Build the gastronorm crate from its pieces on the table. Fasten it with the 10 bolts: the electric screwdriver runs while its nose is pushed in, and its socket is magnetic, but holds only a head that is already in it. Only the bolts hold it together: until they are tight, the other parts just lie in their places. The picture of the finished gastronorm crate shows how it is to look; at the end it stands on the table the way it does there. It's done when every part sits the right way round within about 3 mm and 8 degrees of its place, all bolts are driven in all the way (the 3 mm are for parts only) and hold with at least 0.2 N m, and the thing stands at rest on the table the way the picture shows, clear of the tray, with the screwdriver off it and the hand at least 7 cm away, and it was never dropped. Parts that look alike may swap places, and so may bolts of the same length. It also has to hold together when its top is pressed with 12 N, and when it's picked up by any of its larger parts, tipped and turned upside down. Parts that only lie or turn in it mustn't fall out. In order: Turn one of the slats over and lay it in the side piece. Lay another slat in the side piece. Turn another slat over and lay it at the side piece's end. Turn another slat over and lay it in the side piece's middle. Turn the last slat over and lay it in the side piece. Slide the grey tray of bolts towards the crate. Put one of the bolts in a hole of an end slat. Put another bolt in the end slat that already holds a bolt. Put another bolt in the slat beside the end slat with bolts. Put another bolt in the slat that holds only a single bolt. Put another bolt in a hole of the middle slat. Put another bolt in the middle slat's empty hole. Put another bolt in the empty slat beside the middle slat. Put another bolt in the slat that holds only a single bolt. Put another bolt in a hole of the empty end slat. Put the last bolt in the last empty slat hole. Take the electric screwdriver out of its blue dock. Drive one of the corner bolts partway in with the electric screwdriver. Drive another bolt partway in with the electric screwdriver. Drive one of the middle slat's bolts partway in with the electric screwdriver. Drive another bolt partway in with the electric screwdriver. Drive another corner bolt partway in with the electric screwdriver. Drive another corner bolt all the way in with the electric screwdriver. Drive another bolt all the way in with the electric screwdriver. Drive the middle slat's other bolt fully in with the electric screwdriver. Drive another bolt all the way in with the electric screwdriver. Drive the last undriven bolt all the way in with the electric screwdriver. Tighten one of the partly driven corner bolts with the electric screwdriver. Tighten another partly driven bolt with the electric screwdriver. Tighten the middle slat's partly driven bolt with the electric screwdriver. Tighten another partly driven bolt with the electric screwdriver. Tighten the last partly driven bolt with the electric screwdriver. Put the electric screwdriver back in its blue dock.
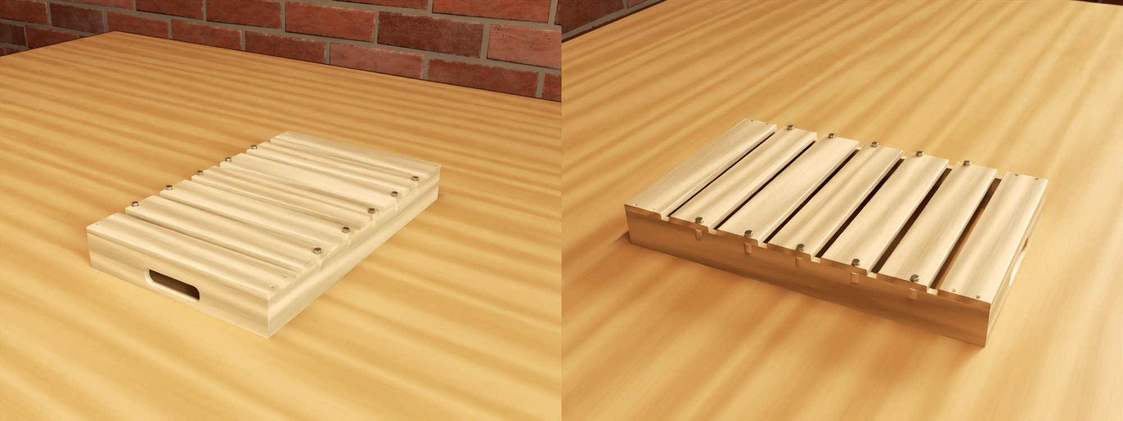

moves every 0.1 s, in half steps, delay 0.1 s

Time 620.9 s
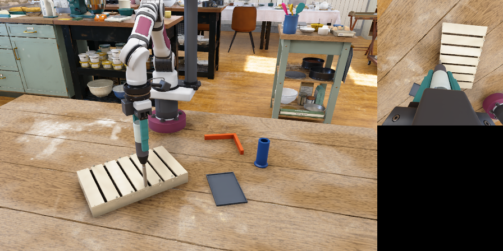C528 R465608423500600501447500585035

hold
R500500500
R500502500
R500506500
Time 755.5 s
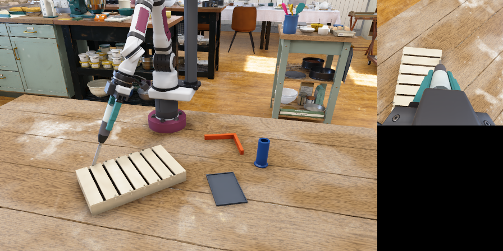C528 R430612458463590478447499585035

R555462502505500493500
R580464504504500491500
R593468504504500491500
R597472506504500489500
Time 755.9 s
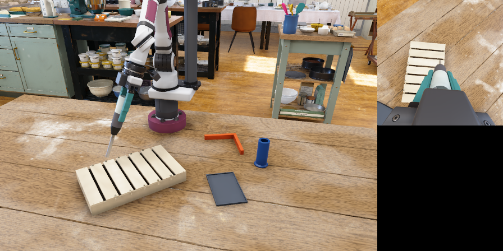C528 R443605459466592481448498585035

R598474507506500490500
R601478505506500490500
R603480506504500491500
R603484506504500491500
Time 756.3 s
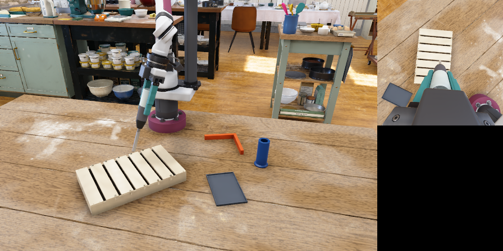C528 R464600460472595484448499585035

R602484508506500490500
R600484507506500490500
R601484505504500491500
R604484504504500491500
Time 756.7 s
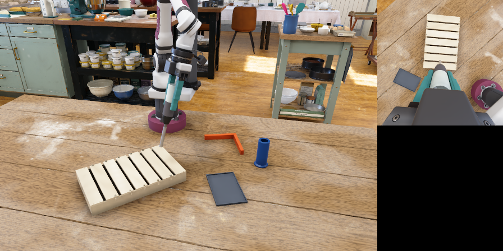C528 R484596461477597487448499585035

R604488504506498490500
R601490505506498490500
R601490505504500491500
R604490504504500491500
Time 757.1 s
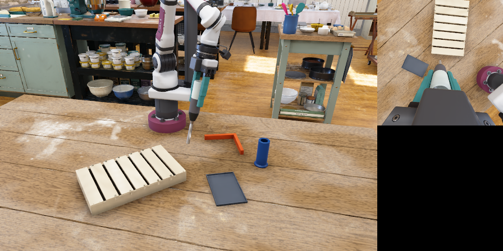C528 R505594463482598491447498585035

R603490506504500491500
R601490505504500489500
R600492507504500489500
R601494510506500490500
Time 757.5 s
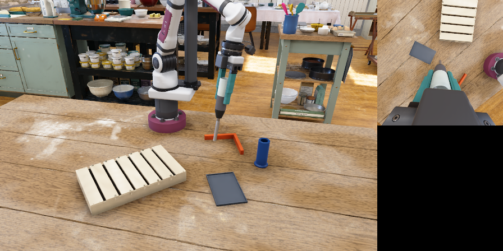C528 R526592464488599494447499585035

R602494508506500491500
R602492504504500489500
R602494504504500489500
R595496503504500489500
